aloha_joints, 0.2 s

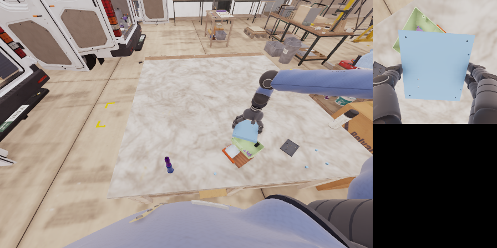R joints 97 64 -115 114 -75 -6 77, 614 -456 264, -4 -5 -100, 46 89 -7, 144, tips 0 -84 177, 15 82 178, -15 82 178. Torso joints 906. Base. Head -4 51. Camera 132 -14 956, 62 -4 -78, -7 -100 0
[1.687, 1.112, -2.016, 1.997, -1.308, -0.102, 1.337, 0.95, 0.000, -0.084, 0.177, 0.015, 0.082, 0.178, -0.015, 0.082, 0.178, 0.906, 0.000, 0.000, 0.000, -0.066, 0.896]

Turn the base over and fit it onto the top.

[1.701, 1.138, -2.038, 2.023, -1.288, -0.108, 1.176, 0.85, 0.000, -0.050, 0.182, 0.015, 0.052, 0.183, -0.015, 0.055, 0.182, 0.907, 0.000, 0.000, 0.000, -0.065, 0.896]
